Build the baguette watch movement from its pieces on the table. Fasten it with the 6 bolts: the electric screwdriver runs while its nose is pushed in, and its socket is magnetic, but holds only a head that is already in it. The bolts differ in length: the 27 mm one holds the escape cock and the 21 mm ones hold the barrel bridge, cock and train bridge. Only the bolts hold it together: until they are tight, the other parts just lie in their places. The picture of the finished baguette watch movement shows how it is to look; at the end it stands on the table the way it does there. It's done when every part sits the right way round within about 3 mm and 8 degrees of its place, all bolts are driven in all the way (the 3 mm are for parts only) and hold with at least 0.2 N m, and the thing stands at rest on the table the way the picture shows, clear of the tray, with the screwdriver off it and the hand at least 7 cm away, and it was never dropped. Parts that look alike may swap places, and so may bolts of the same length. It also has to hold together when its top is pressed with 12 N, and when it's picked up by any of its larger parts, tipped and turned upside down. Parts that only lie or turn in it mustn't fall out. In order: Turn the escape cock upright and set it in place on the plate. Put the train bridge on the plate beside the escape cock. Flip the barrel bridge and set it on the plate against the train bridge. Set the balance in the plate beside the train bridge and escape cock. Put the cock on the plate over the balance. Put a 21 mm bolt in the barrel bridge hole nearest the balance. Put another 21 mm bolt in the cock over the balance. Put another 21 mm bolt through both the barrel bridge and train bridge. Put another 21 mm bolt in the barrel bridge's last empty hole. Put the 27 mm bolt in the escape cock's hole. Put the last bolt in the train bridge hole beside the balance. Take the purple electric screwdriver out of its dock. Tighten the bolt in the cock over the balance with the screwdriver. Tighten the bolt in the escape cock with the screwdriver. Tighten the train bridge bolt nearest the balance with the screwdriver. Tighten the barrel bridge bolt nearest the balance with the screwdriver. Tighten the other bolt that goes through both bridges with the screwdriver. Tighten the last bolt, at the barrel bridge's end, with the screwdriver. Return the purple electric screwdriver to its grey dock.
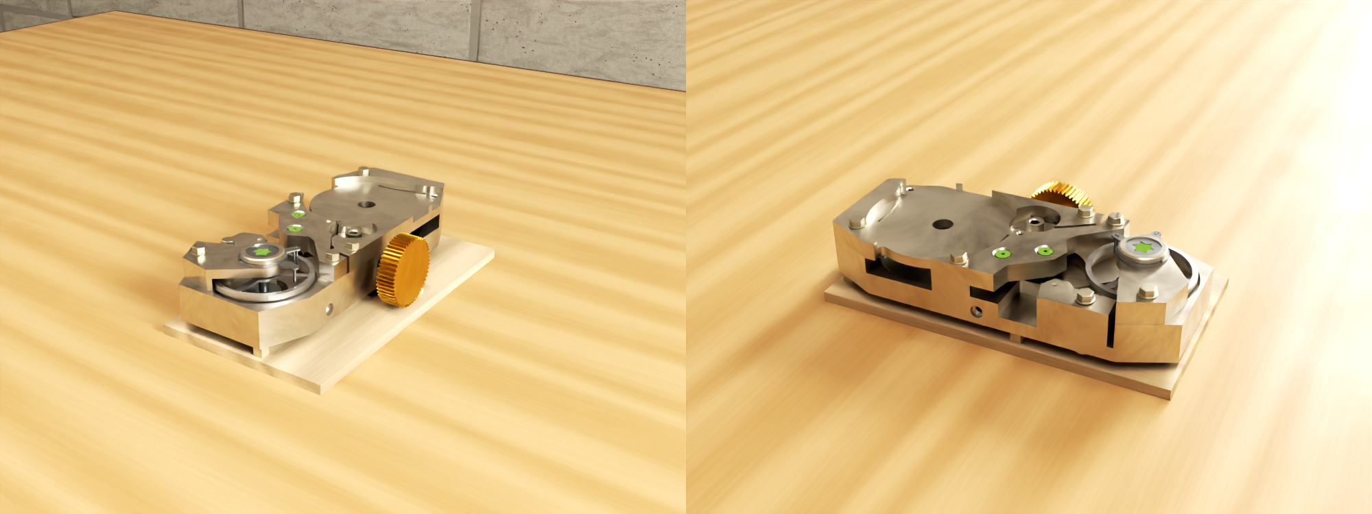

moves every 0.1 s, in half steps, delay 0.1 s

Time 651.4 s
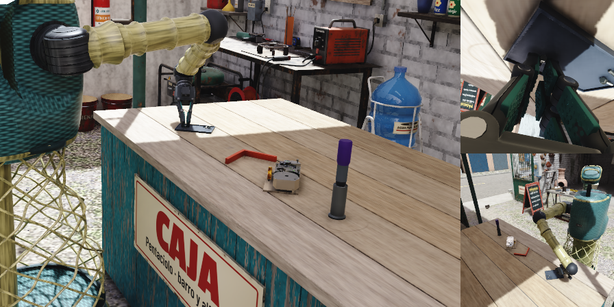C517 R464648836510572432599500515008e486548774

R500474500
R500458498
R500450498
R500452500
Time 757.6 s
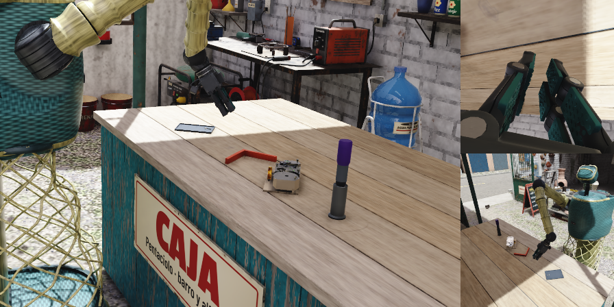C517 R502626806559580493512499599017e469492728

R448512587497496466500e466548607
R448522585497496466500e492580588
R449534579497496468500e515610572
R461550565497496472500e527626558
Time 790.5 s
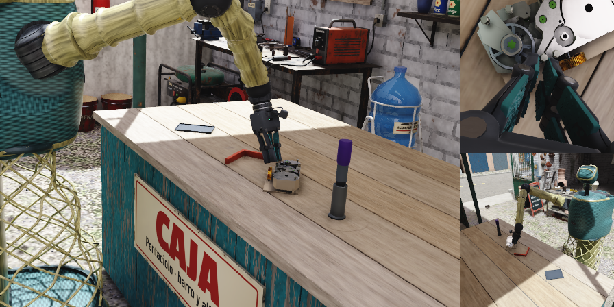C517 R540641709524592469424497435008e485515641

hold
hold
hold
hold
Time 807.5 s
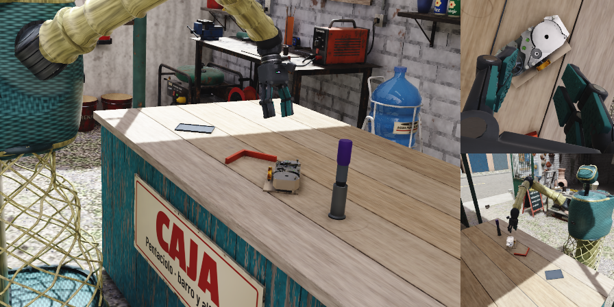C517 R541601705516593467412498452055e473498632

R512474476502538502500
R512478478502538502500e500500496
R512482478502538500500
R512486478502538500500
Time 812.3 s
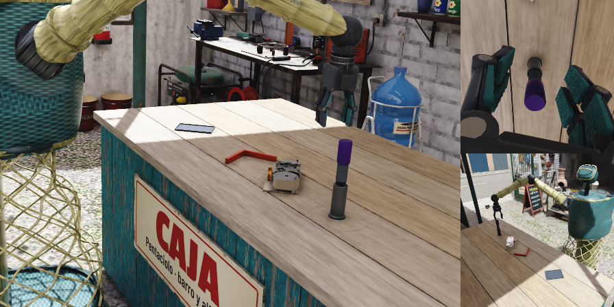C517 R573591643499600506598500519062e462496615

R512498476496538500500e504496512
R512500476496538500500
R510502478496538500500
R512500478496538500500
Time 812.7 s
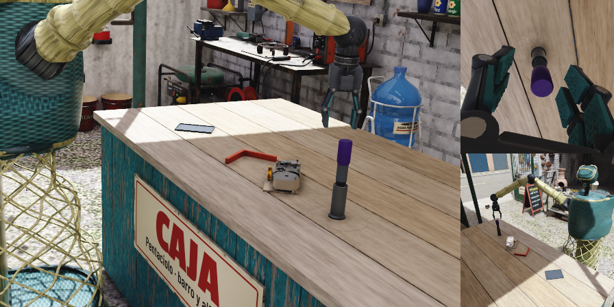C517 R576591638501600504600500490062e463494618

R512502478496538500500e510500516
R510506478496538502500
R508516480496532502500
R508518486498524500500
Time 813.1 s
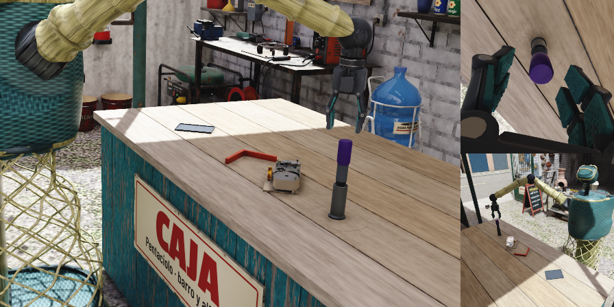C517 R578592633500600501593500463062e465494621

R504514494498514500500
hold
hold
hold
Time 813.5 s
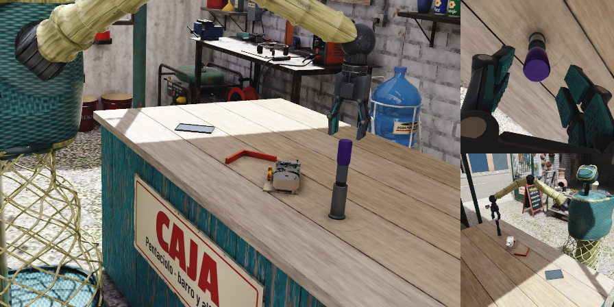C517 R580595631500600500588500452062e467495623

hold
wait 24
R498498500500500500492
R498508502
R498522502
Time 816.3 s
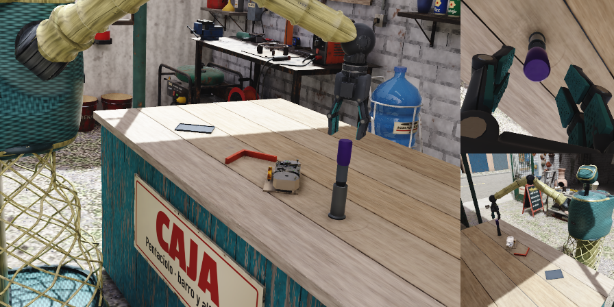C517 R579595631500600500588500452056e467495623

R500538502e508518494
R500548502
R498550502
R500540502
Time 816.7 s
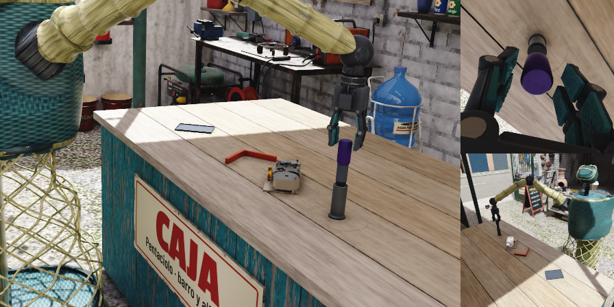C517 R579604631500600500588500452054e468498623

R500524502
hold
R498500500
hold
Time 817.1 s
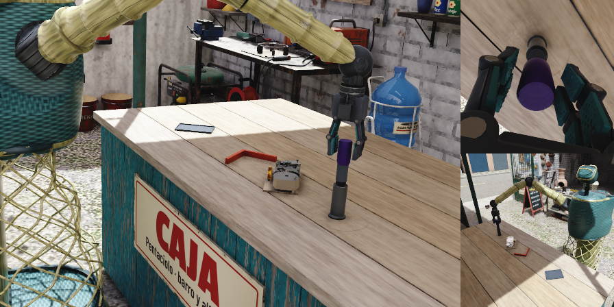C517 R580609631500600500588500452054e470501623

hold
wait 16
R498498502500500500460
R498498502500500500460
R500498502500500500460
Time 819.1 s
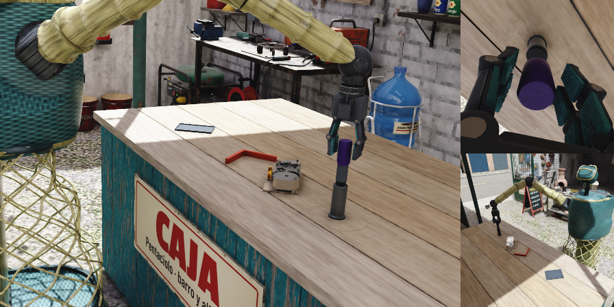C517 R579609631500600500588500452049e470500623

R500500502500500500490
R500500502500500500490
R498500502500500498490
hold
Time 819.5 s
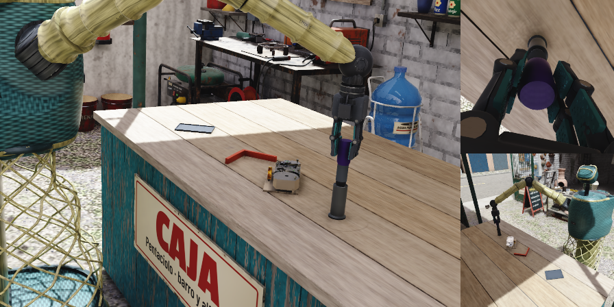C517 R580608631500600500588500452034e470501623

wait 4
R500500500500500500500
hold
hold
hold
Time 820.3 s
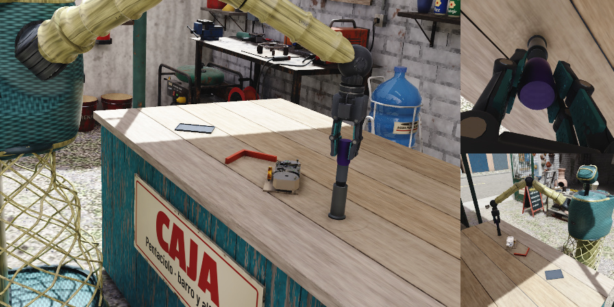C517 R579608631500600500588500452034e470500623

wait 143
R500492502
R500478502
R500456502e488486496
R498432504
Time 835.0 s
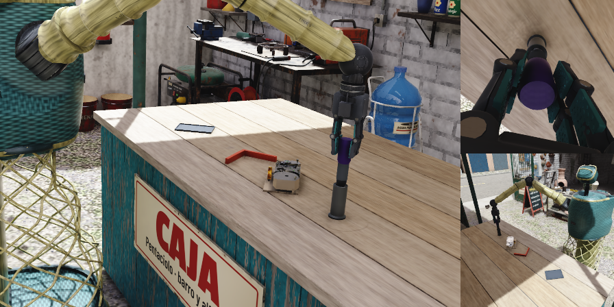C517 R580606631500600500588500452034e470500623

R496416502
R498408502
R498412508500496500500e482470502
R494420524500490500500
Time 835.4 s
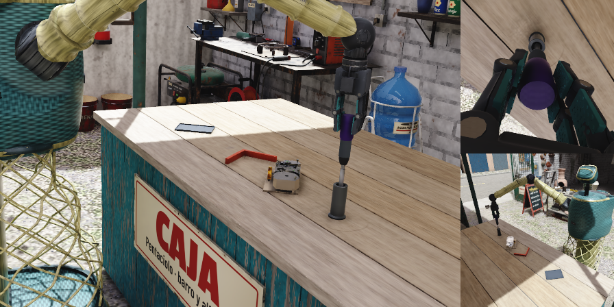C517 R579589631500600500588500452034e465493624

R489440544500480500500
R483466566500470500500e490480510
R479486580500464502500
R480494582500462502500
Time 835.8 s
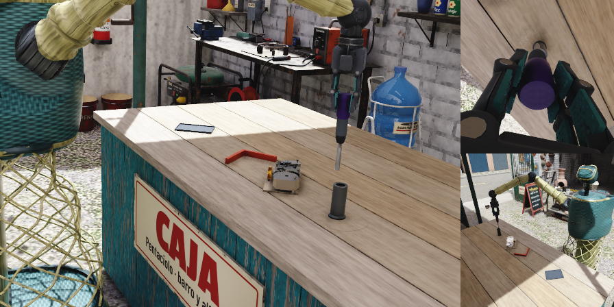C517 R577579642500600500595499468034e462488625

R479496580500462500500e498490512
R480496584500462500500
R478498582502462500500
R480498582502462500500e502494512
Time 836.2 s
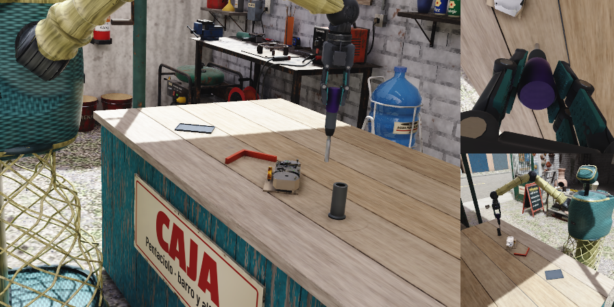C517 R573579660500600499600500496034e462485629

R479498580502462500500
R479498580500462500500
R480498584500462500500e508496520
R480496586500462500500
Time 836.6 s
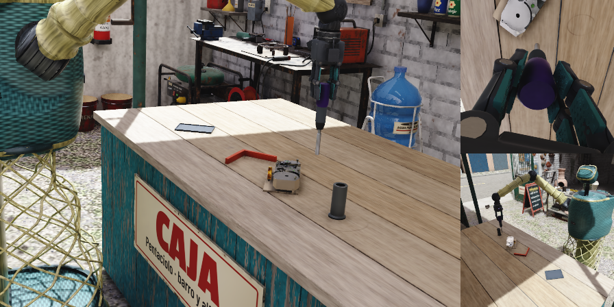C517 R568580677500600500597500525034e462483633

R481496580500464500500
R481498578502462500500e512502522
R479502580502462500500
R480510582500462500500
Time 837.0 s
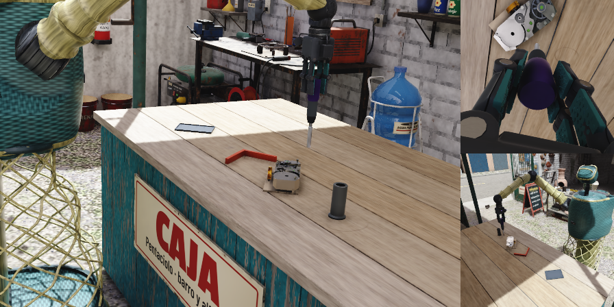C517 R565580694500600500586500551034e465483638

R481526578500464500500e523512528
R483546566500470502500
R487554544502480502500
R492548520502490500500
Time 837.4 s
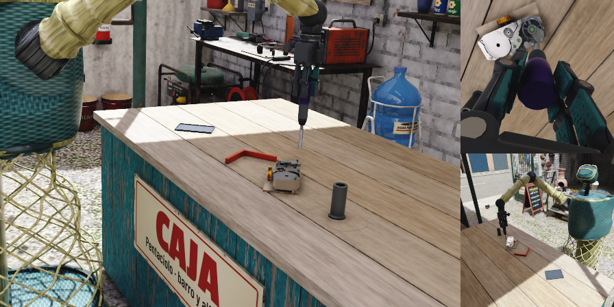C517 R561588710499600499571501570034e469485644

R496530506
R498510500
hold
hold
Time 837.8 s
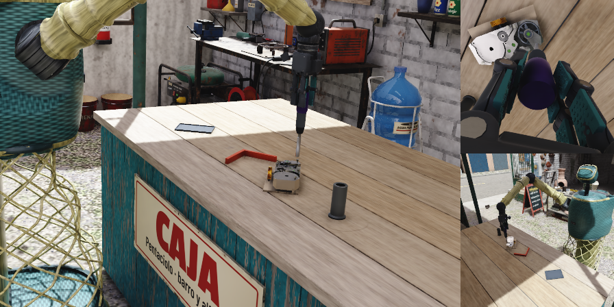C517 R560594711500600500569500572034e471487646

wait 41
R498498502
R500500502498498498500
R500502504
R498502502
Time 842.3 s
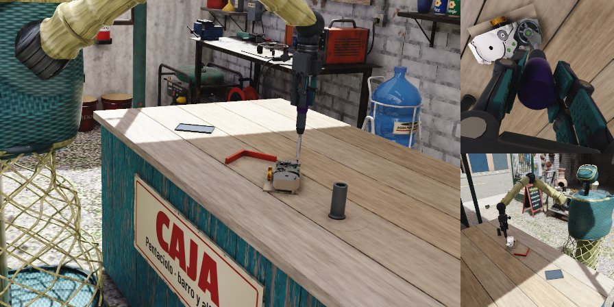C517 R561594711500600500569500573034e472487646

R498504502e504508494
R498506500
R500508500
R500506502
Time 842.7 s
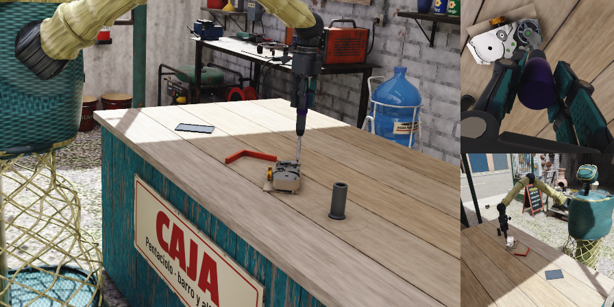C517 R560596711500600499569500573034e472488646

R498504502
R498506500
R498508500
R500510500
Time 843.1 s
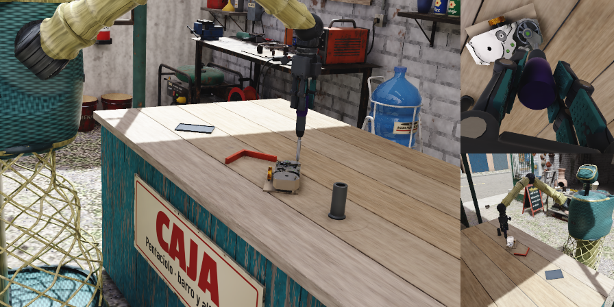C517 R560596712501600499569500573034e473488646

hold
R500508500
R500508500
hold
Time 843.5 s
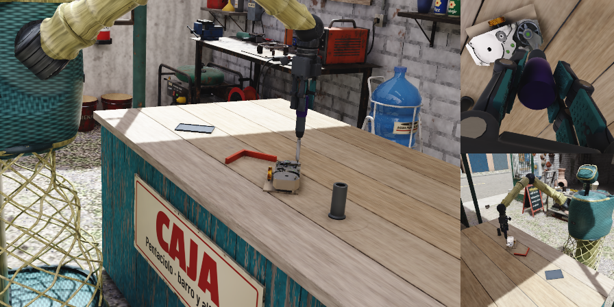C517 R560597712500600499569500573034e473489646

R500508500
hold
hold
R500506500
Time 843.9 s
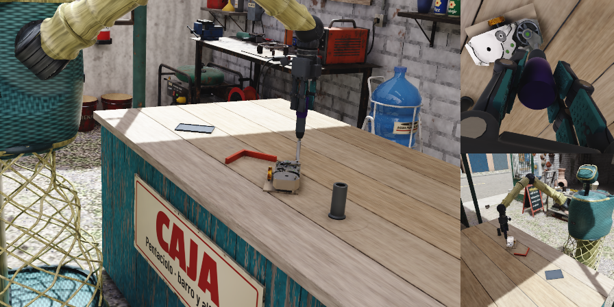C517 R560597712500600499569500573034e473489647

hold
R500506500
hold
hold
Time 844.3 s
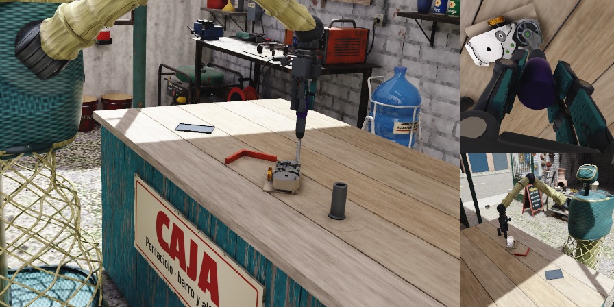C517 R560598712500600499569500573034e473489647

R500506500
hold
hold
hold
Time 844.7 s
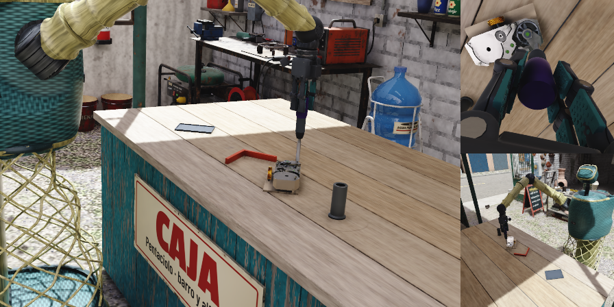C517 R560598712500600499569500573034e473489646

R500506500
hold
R500506500
hold
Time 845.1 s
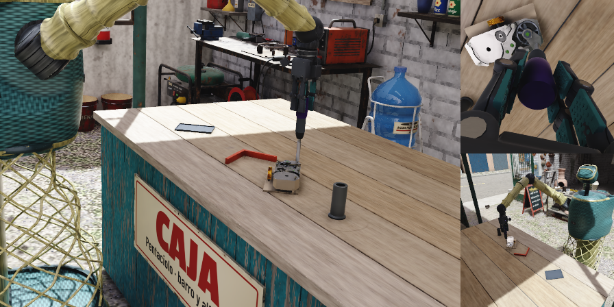C517 R560598712500600499569500573034e473489647

R498506500
hold
R500506500
hold
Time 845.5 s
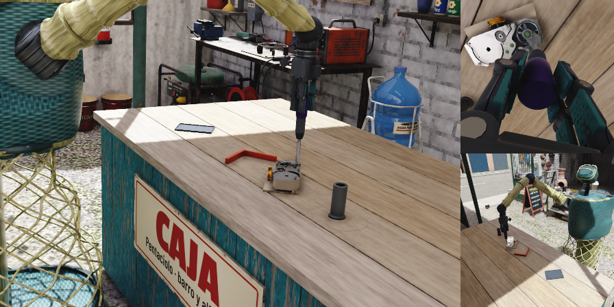C517 R560598712501600499569500573034e473489646

R500508500
hold
hold
hold
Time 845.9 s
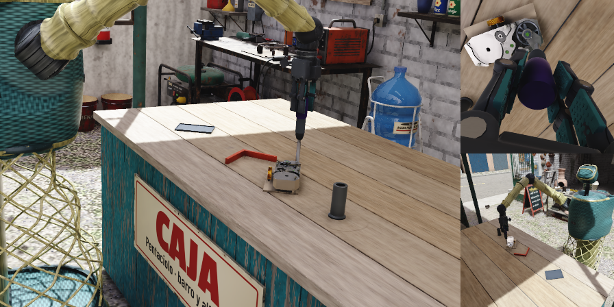C517 R560598712500600499569500573034e473489646

R500508500
hold
hold
hold
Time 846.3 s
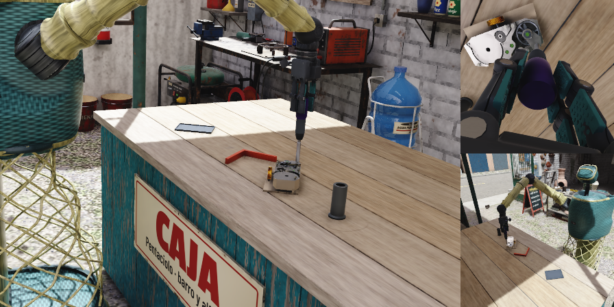C517 R560599712500600499569500573034e473489646

hold
hold
hold
hold
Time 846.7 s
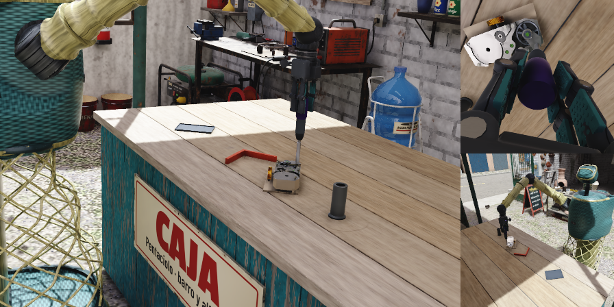C517 R560599712500600499569500573034e473489646

R500508500
hold
hold
hold
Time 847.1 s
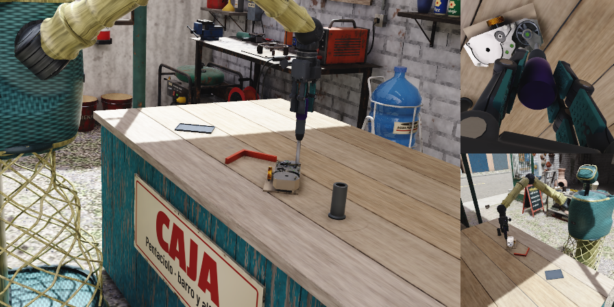C517 R560599712500600499569500573034e473489647

hold
hold
R498508500
hold
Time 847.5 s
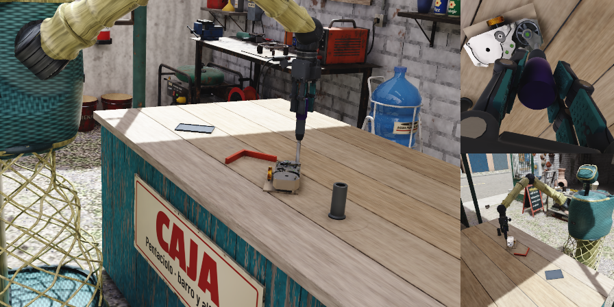C517 R560599712500600499569500573034e473489647

hold
hold
R500508502
hold
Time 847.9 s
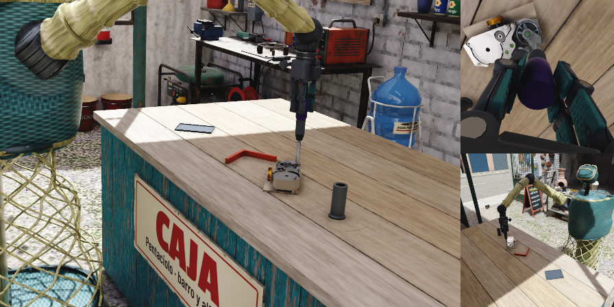C517 R560599711501600499569500573034e473489647

hold
R500506500
hold
hold
hold
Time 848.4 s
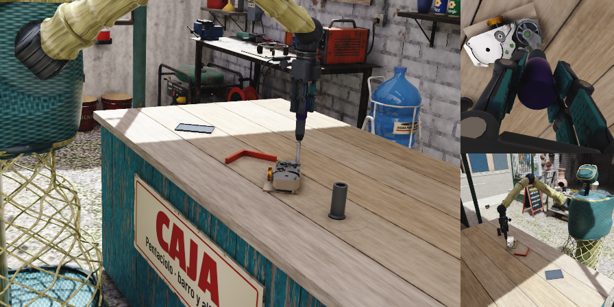C517 R560599712500600499569500573034e473489647

hold
hold
hold
hold
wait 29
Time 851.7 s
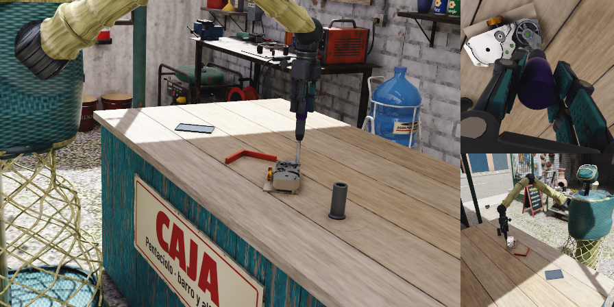C517 R560599712500600499569500573034e473489647

hold
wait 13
R500500500
R500490500
R500480500
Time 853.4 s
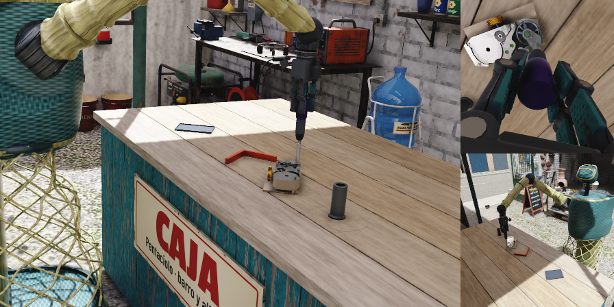C517 R560599712500600499569500573034e473489647

R500470498
R500466482
R497478464500502500500e487500468
R499498462
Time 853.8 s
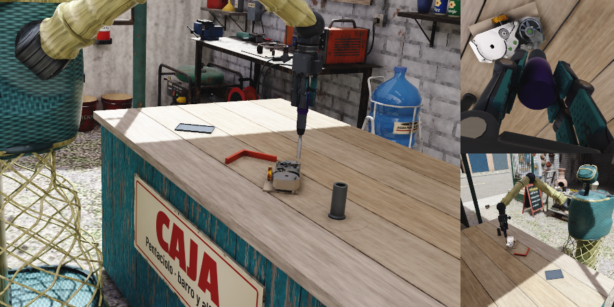C517 R560594709500600499569500572034e471487646

R502512474
R500512490
hold
hold
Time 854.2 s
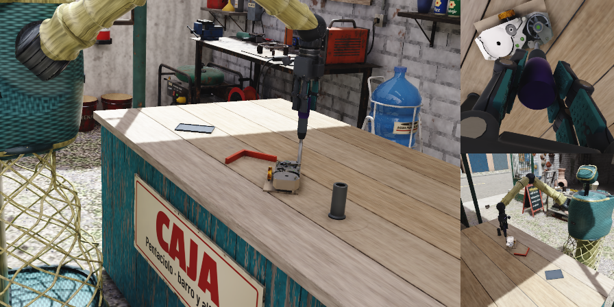C517 R561596704500600500569500572034e471489641

hold
hold
hold
hold
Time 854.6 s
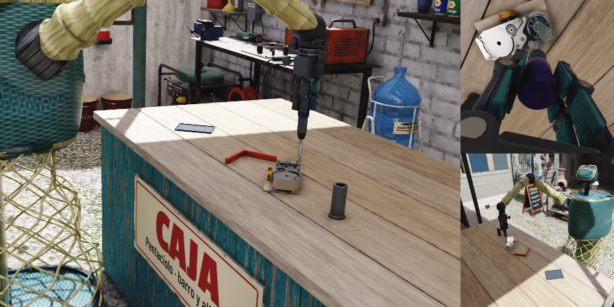C517 R561596704500600500569500572034e471489641

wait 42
R498498502
R498500502
R500502502
R500504500
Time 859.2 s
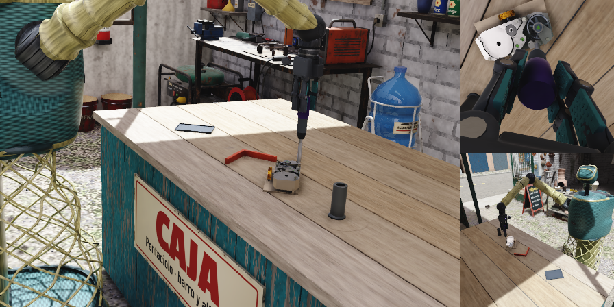C517 R561596704500600500569500572034e471489641

R498504500
R498506500
R498506502
R498506502
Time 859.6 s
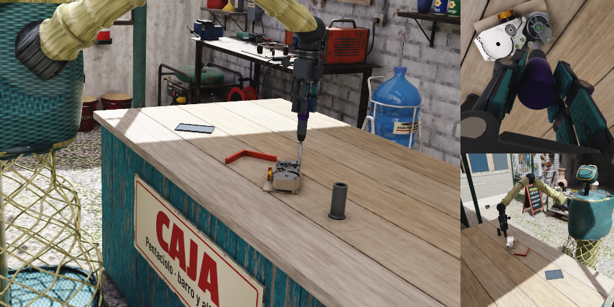C517 R561598704500600500570500572034e471489641

R500508502
R500510500
R500510500
R500510498
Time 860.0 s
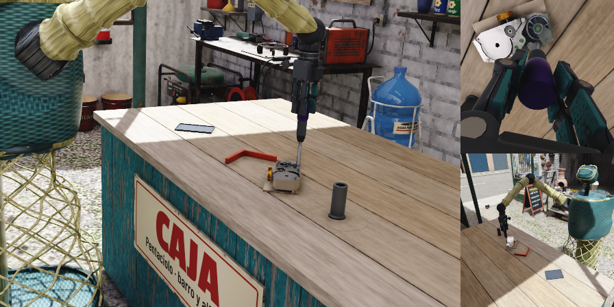C517 R561598704500600500569500572034e472490642

R500510498
hold
R500506502
R500506502
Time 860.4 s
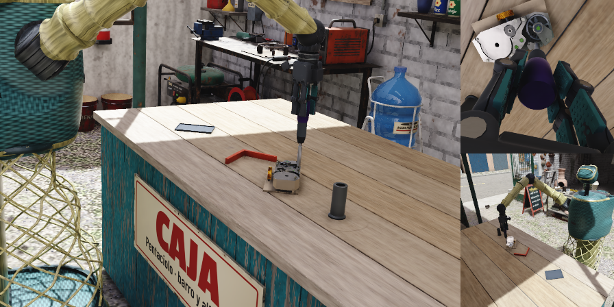C517 R561599704500600500569500572034e472490642

hold
hold
R500506500
R500508500
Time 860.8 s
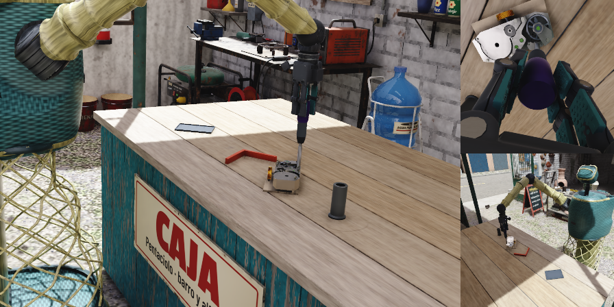C517 R561599704500600499569500572034e472490642

hold
hold
hold
hold
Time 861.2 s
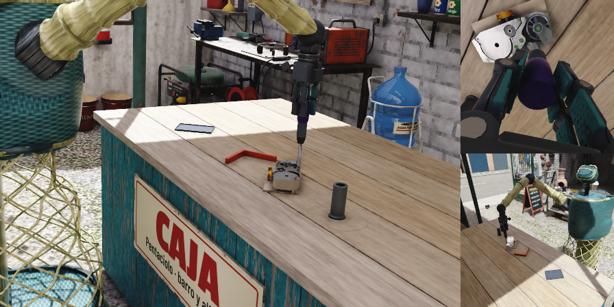C517 R561600704500600500569500572034e472490642

R498508500
hold
hold
R500508500
